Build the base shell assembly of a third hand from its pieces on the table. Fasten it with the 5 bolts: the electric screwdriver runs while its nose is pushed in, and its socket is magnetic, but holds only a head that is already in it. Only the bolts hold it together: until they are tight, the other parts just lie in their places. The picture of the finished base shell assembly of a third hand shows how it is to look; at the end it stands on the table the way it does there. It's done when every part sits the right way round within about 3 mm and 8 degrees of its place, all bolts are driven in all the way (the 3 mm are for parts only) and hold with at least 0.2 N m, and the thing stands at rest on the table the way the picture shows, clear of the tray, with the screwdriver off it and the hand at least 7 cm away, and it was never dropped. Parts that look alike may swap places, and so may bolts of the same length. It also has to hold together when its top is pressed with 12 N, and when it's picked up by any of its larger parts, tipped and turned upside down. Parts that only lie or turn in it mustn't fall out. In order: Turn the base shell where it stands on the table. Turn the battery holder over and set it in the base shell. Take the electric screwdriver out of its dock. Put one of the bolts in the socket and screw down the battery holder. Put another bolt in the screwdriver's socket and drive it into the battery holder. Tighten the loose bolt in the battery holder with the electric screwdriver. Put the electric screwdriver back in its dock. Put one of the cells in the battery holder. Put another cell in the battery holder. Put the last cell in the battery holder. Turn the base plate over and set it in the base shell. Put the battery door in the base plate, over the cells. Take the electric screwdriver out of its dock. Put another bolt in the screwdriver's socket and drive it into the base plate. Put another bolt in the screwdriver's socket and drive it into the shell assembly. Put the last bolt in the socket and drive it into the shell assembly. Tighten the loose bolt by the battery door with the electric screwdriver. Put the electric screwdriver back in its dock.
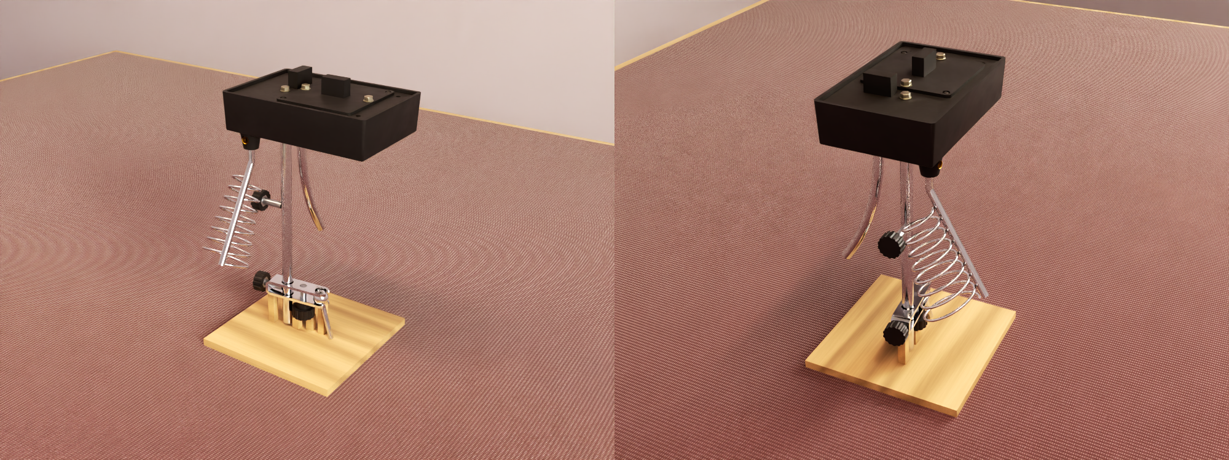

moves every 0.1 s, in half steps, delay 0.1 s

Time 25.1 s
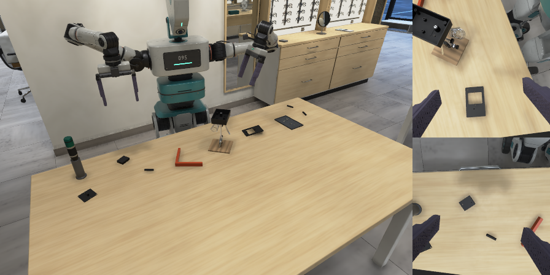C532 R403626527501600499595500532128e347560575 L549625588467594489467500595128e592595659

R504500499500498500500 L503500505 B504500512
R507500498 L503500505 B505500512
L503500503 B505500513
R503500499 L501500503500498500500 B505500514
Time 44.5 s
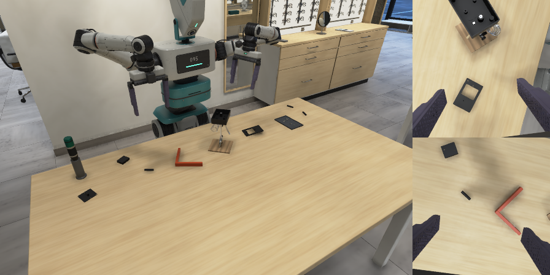C532 R441626506501600499583500556128e373560537 L540628573486598490419494559111e591580640

L443530429507476492500
L445536431507476492500
L446546434507476492497
L449548439506476494500
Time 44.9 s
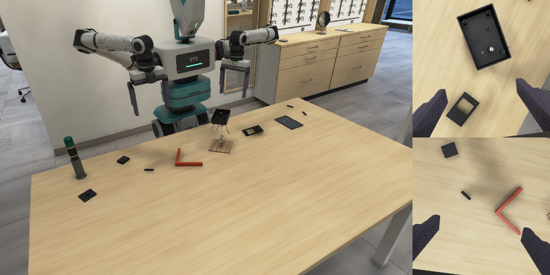C532 R441626506501600499583500556128e373560537 L526636555494600496409496541105e578575612

L452544442504478493500
L461536453502482492500
L471528465502488494500
L485516480501494498500
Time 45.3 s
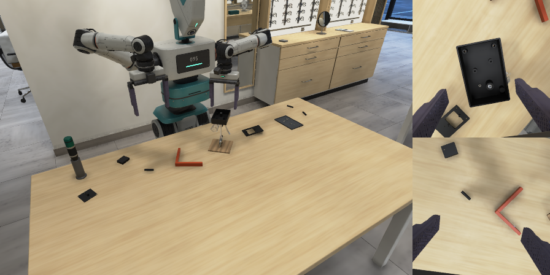C532 R441626506501600499583500556128e373560537 L516644545499600500404499527105e568576601

L496506494498498499503
L500500500497500501500
hold
hold
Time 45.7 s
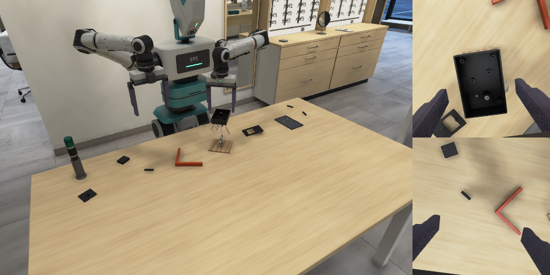C532 R441626506501600499583500556128e373560537 L514646542500600500403500525105e566576598

L500500500500500500503
L500500500500500500496
hold
hold
L500500500500500500506
